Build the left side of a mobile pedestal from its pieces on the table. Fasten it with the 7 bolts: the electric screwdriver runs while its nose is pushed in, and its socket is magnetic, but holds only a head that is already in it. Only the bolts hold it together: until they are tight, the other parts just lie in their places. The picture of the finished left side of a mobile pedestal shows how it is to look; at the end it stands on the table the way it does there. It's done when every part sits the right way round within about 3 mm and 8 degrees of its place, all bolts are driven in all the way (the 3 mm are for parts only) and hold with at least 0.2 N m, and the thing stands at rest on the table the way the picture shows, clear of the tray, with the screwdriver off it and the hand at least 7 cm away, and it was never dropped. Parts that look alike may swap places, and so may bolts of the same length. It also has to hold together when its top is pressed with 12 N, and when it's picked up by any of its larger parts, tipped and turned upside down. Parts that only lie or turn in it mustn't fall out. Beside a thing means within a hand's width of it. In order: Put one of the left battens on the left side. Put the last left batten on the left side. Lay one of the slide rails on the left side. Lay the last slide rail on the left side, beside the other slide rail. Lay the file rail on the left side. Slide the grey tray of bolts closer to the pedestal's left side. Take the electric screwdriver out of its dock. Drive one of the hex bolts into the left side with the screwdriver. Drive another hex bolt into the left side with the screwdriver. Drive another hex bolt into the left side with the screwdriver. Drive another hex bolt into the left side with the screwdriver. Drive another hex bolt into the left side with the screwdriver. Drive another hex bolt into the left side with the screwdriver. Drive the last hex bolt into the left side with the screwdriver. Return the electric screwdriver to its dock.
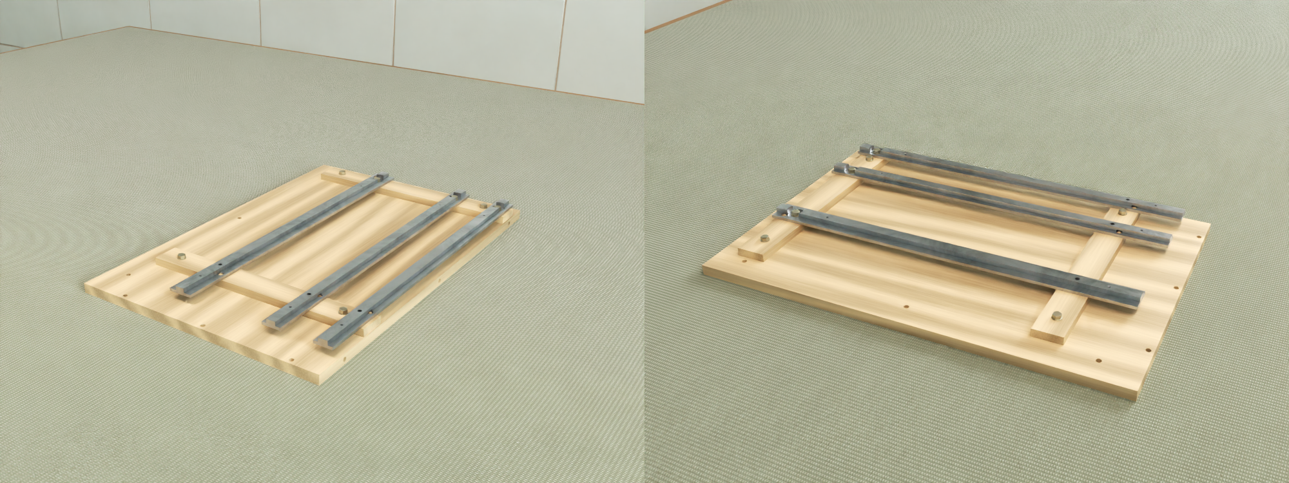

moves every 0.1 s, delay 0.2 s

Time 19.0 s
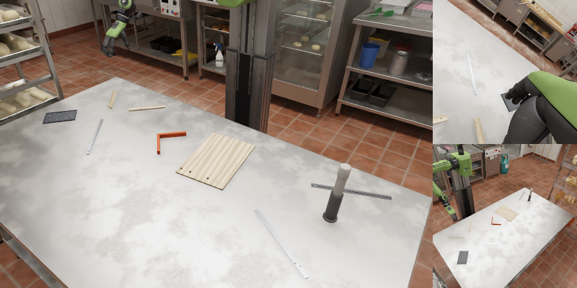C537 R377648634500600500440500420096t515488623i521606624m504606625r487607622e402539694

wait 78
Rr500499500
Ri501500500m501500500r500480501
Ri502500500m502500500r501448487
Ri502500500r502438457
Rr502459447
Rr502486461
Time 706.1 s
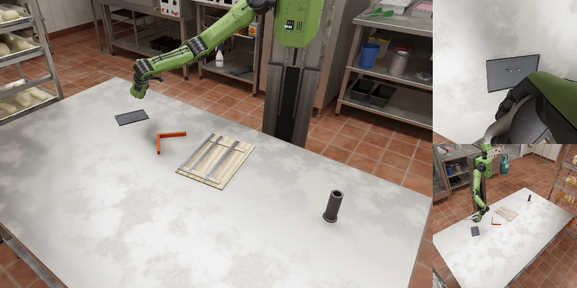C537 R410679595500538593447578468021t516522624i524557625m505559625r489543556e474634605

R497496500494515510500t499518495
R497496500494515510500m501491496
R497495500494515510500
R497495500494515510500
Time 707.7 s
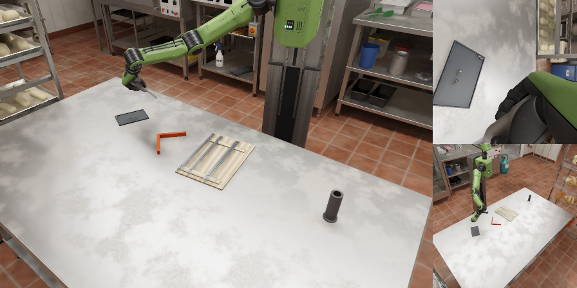C537 R405676593537576554407529523021t516522624i524557625m507559625r489543556e470627604

R496496500495516510500
R496496500495516510500
R496496500496515510500t500518496
R497495499496515510500
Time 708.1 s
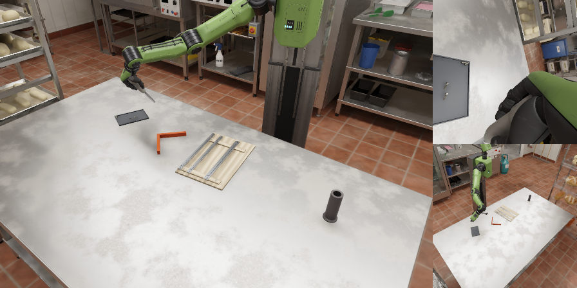C537 R403675593536584540411518543021t516522624i524557625m506559625r489543556e469626604

R497496499496516510500
R497496500496516510500
R497497500496516510500
R497497500496516510500
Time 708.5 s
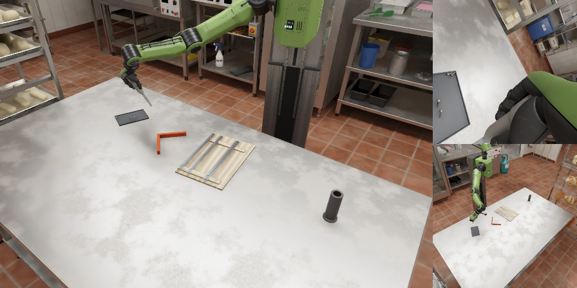C537 R401674592531591527422508561021t516521624i524557625m506558625r489543556e469625604

R497497500496516509500
R497496499496516509500
R498496499496515510500
R498496500497515510500
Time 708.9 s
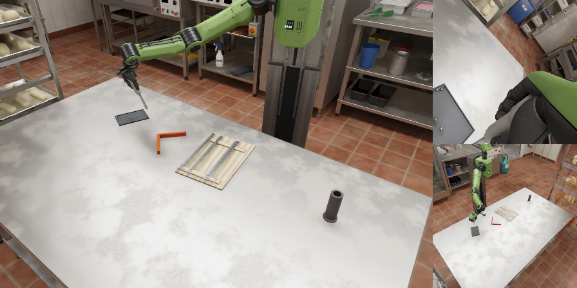C537 R399674591523596515437503578021t516521624i524557625m506558625r489543556e468624603

R498497500497515509500
R498497500497513508500
R499498499498511506500
R500498499498509505500
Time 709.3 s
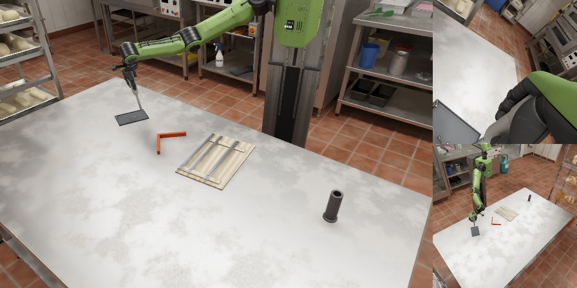C537 R398673591512599507455499589021t516521624i524557625m506558625r489543556e468623603

R500498499499507504500
R500498500499505503500
R500498500499504502500
R500498500499503502500
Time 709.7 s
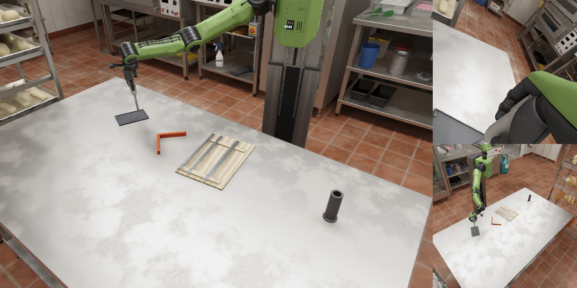C537 R397673591507600504465499594021t516521624i524557625m506558625r489543556e468623603

R500498500499502502500
R500499500500501501500
hold
hold
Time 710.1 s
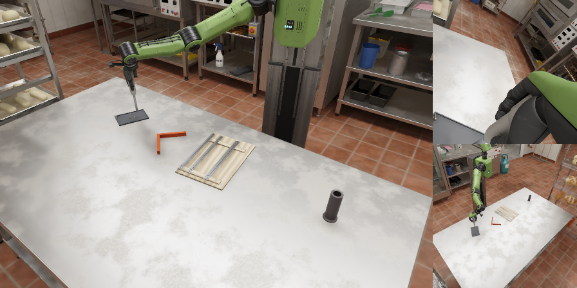C537 R397673591504600503468499595021t516521624i524557625m506558625r489543556e468623602

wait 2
R501498500500501500500
R500498500500502501500
R500498500499503502500
R500499500499503502500
R501499500499503502500
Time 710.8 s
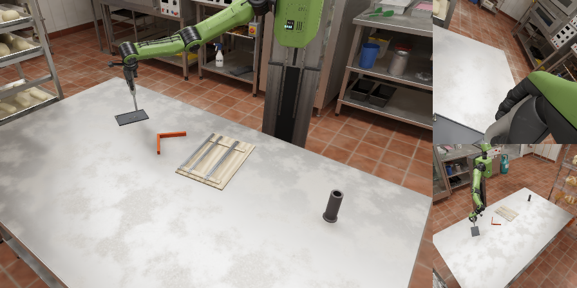C537 R397673591503600502470499595021t516521624i524557625m506558625r489543556e468623602

hold
hold
hold
hold
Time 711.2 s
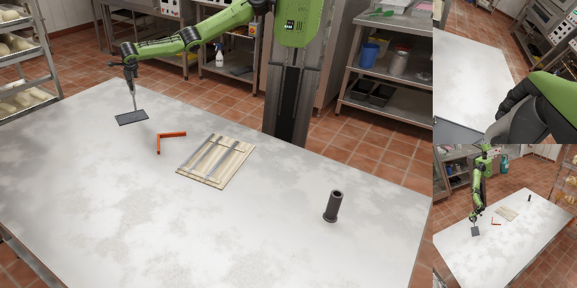C537 R397673591502600502473499596021t516521624i524557625m506558625r489543556e468623602

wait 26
R500500497500497500500
R499502493500493500500
R498504490500490500500
R498504489500489500500
R498503490500489500500
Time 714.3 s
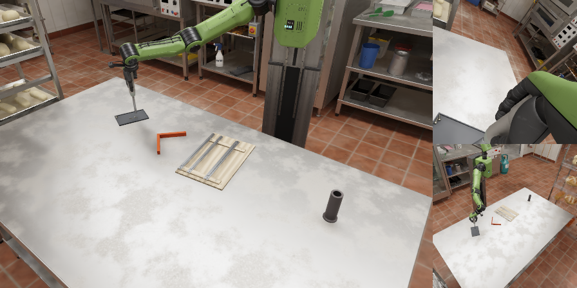C537 R396674588502600502465499594021t516521624i524557625m506558625r489543556e469624602

R497502490500489500500
R498503492500490500500
R499505494500492500500
R499506497500495500500
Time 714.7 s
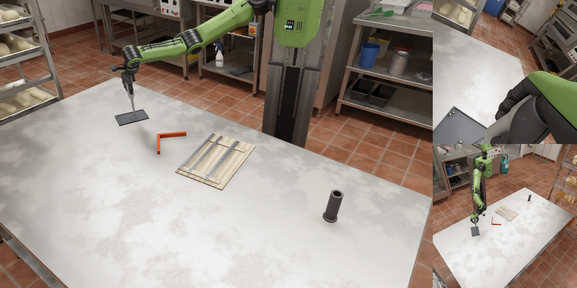C537 R395676585502600502451499587021t516521624i524557625m506558625r489543556e470626603

R499505500
R499503502
R500501504500502500500
R500499505500503500500
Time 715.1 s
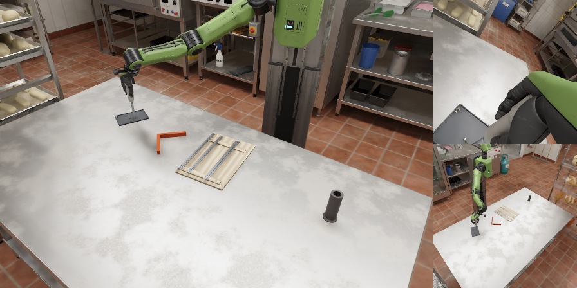C537 R395678584502600502447499585021t516521624i524557625m506558625r489543556e470627603

R499498505500503500500
R499498504500503500500
R500498504500503500500
R500498504500503500500
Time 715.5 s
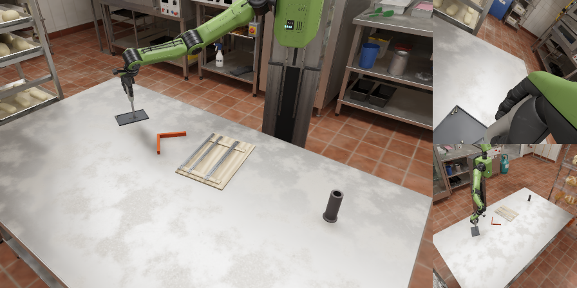C537 R394679586502600502450499587021t516521624i524557625m506558625r489543556e470626603

R501499504500502500500
R501499503500502500500
R501499503500503500500
R501498503500503500500
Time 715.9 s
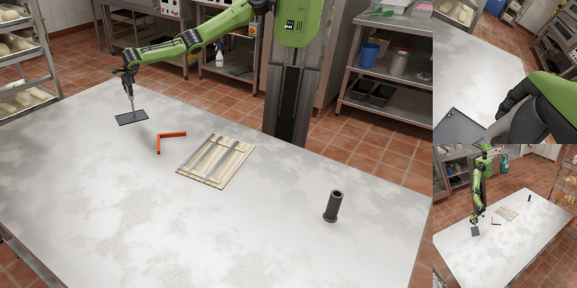C537 R394679588502600502454499589021t516521624i524557625m506558625r489543556e469626603

R501498503500503500500
R501498503500503500500
R501498503500503500500
R502498502
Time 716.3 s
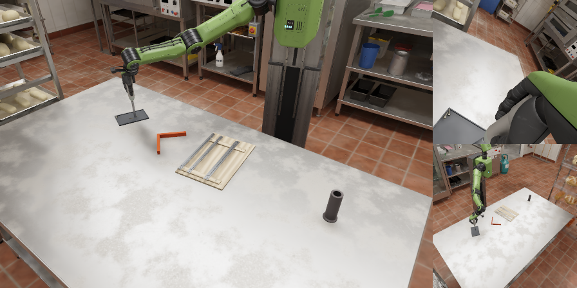C537 R395679589502600502458499591021t516521624i524557625m506558625r489543556e469625603

R502498502500502501500
R502498502500503501500
R502499503500503500500
R501499502500503500500
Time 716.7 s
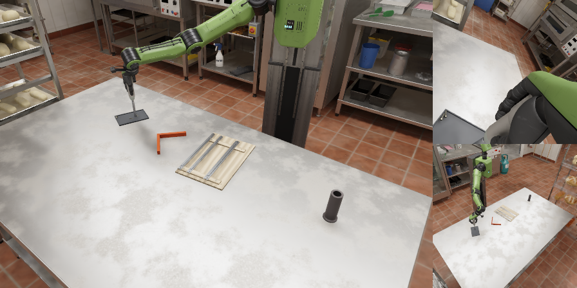C537 R395678590502600502461498592021t516521624i524557625m506558625r489543556e469625603

R501498502500503500500
R501498501500503500500
R502498501500502500500
R502499501500502500500
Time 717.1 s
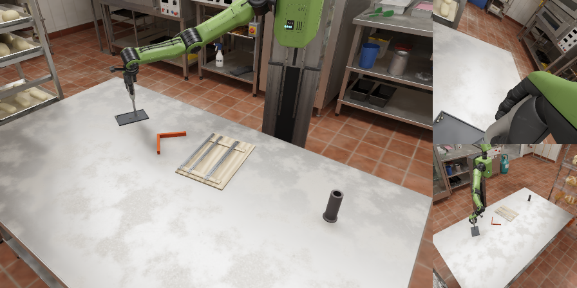C537 R395678591502600502465499594021t516521624i524557625m506558625r489543556e469624602

R502499502500503500500
R502499502500503500500
R502498502500503500500
R502498501500503500500
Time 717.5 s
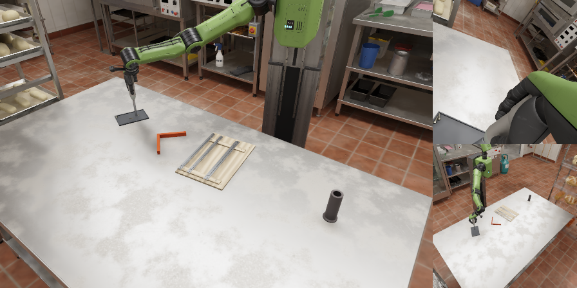C537 R396678591502600502468499595021t516521624i524557625m506558625r489543556e469624602

R502498501500503500500
R502499501500502500500
R502499501500502500500
R502499501500503500500
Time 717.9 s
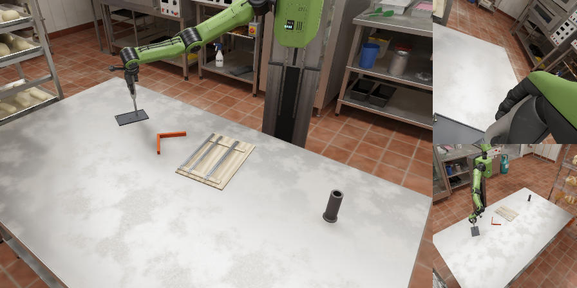C537 R397678592502600502472499596021t516521624i524557625m506558625r489543556e469624602

R502498502500503500500
R502498502500503500500
R502499501500503500500
R502499501500503500500
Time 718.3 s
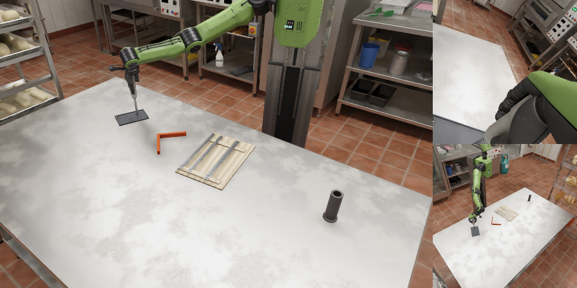C537 R397678593502600502476499597021t516521624i524557625m506558625r489543556e468624602

R503499501500502500500
R503498501500502500500
R502498500500503500500
R502499500500503500500
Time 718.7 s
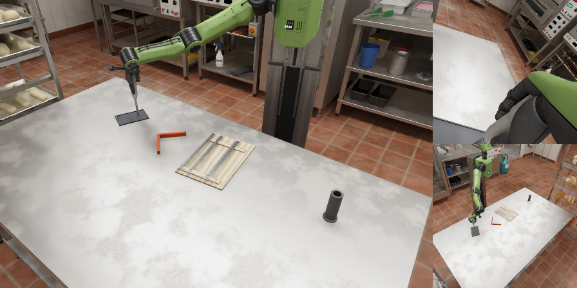C537 R398678593502600502480498598021t516521624i524557625m506558625r489543556e468623601

R502499501500503500500
R502499501500503500500
R502498500500503500500
R503498500500502500500
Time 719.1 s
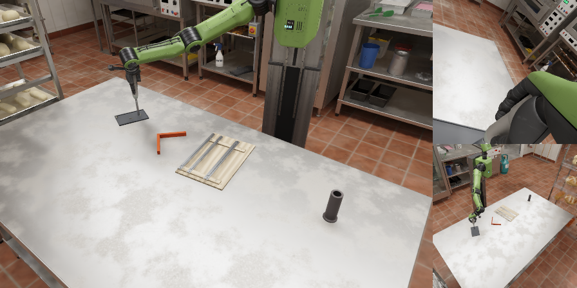C537 R399678593502600502484499599021t516521624i524557625m506558625r489543556e468623601

R503498500500502500500
R502499500500503500500
R502499501500503500500
R502498501500503500500
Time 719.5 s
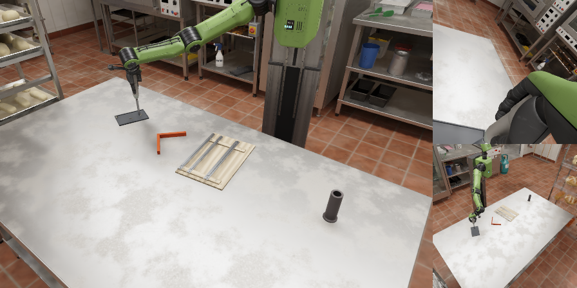C537 R400678594502600502488499599021t516521624i524557625m506558625r489543556e468623600

R502498500500503500500
R502498500
R502499501500502500500
R502499501500503500500
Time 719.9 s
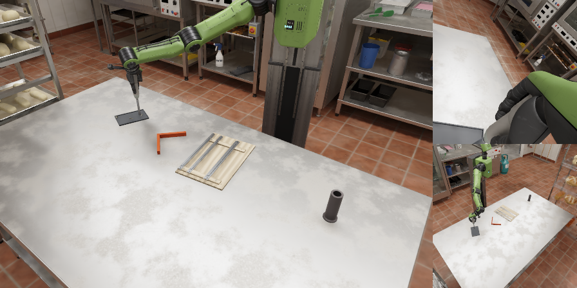C537 R400678594502600502491499600021t516521624i524557625m506558625r489543556e468622600

R503499500500503500500
R503499499500503500500
R503499499500503501500
R502498499500503501500
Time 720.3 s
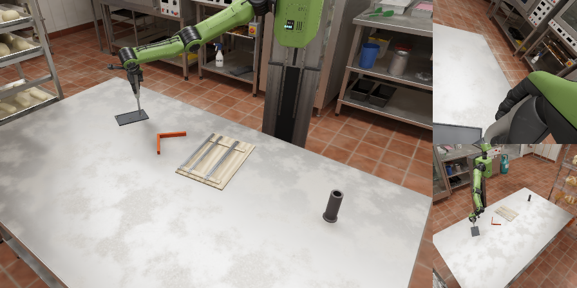C537 R401678594503600502495498600021t516521624i524557625m506558625r489543556e468622599

R502498500500502500500
R502498500500502500500
R502498500500503500500
R502498500500503500500
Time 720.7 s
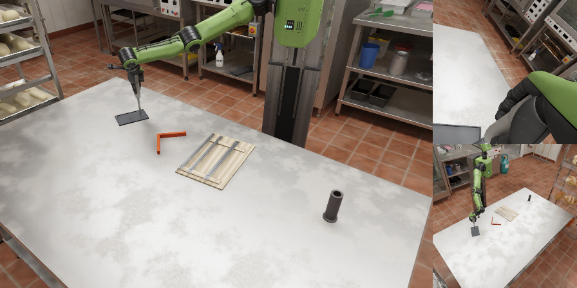C537 R402678594502600502499498600021t516521624i524557625m506558625r489543556e468621599

R502499500500503500500
R503499500500503500500
R503499500500503500500
R502499500500502500500
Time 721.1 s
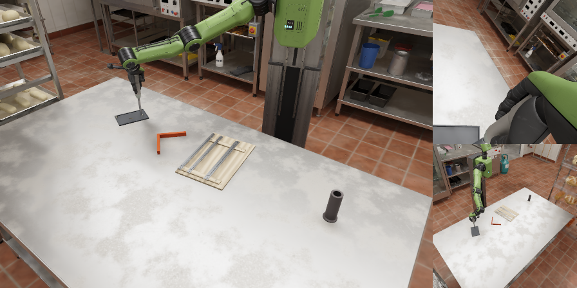C537 R402678594502600502504498600021t516521624i524557625m506558625r489543556e468621598

R502499499500502500500
R503498499500503500500
R503498499500503500500
R502498499500503500500
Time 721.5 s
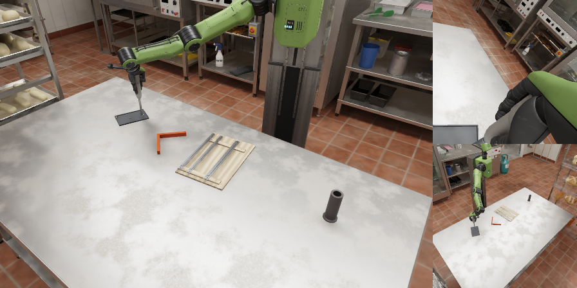C537 R403678594502600502507498600021t516521624i524557625m506558625r489543556e468620597

R502499499500503500500
R502499499500503500500
R503499499500502500500
hold
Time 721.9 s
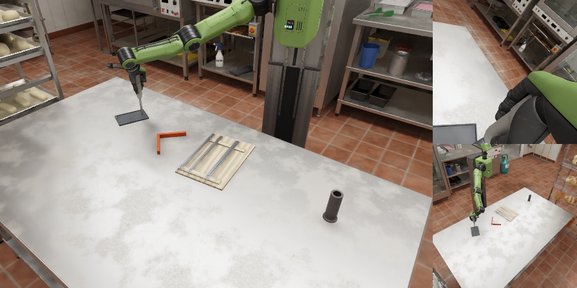C537 R404678593502600501512499599021t516521624i524557625m506558625r489543556e468620596

R501498500500501500500
hold
hold
hold
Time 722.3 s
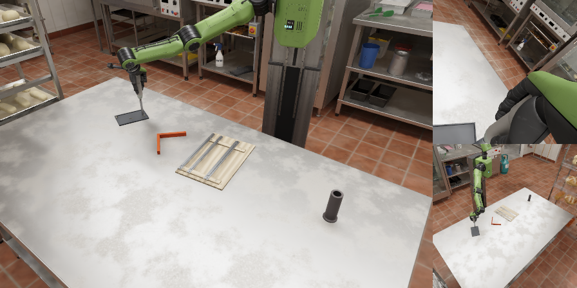C537 R405678593502600501513498599021t516521624i524557625m506558625r489543556e468619596

hold
R501499499
R502499499500501500500
R502499498500502500500
R502499498500503500500
R503499498500503500500
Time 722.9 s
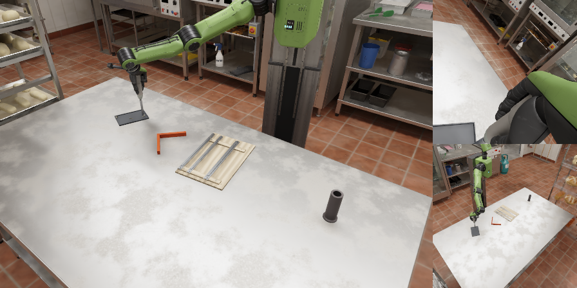C537 R405678593502600501514498599021t516521624i524557625m506558625r489543556e468619596

R503499499500503500500
R502498499500503500500
R502498499500503500500
R503498498500503500500
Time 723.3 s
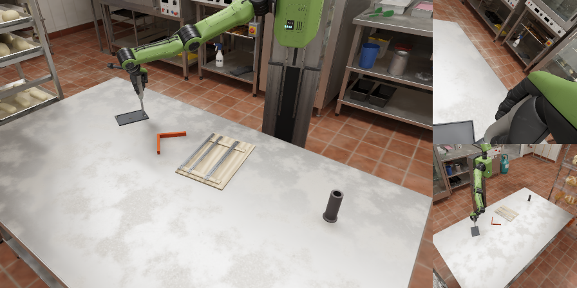C537 R406678592502600501519499598021t516521624i524557625m506558625r489543556e468619595

R503498497500503500500
R503498496
R504499495500502500500
R504499494
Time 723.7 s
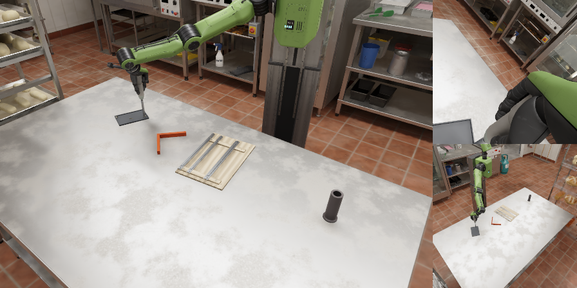C537 R407678591502600501522499597021t516521624i524557625m506558625r489543556e468618594

R503499493
R503499494
R502497498500501500500
R501493501500502500500
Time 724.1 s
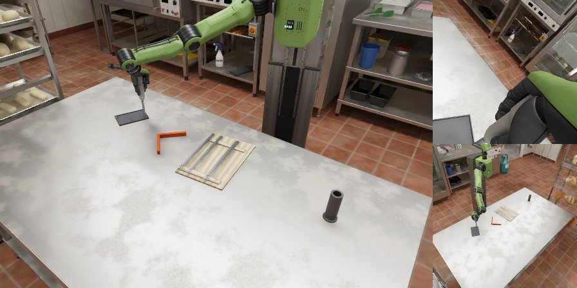C537 R408678589502600501523499597021t516521624i524557625m506558625r489543556e468618593

R500488503500505500500
R500486503500506500500
R500486504500507500500
R500490504500506500500
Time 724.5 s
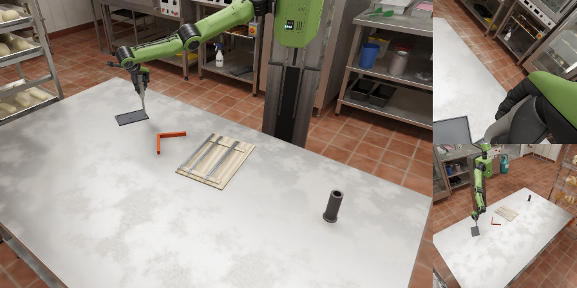C537 R408675589502600501529499596021t516521624i524557625m506558625r489543556e467616593

R500494502
R500497500500501500500
hold
hold
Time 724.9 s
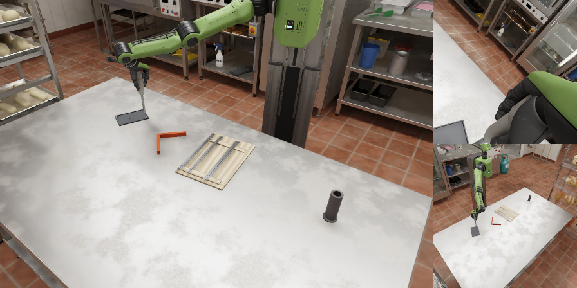C537 R408672590502600500534499594021t516521624i524557625m506558625r489543556e466614593

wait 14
Rt501519496
hold
hold
Rt500519495
hold
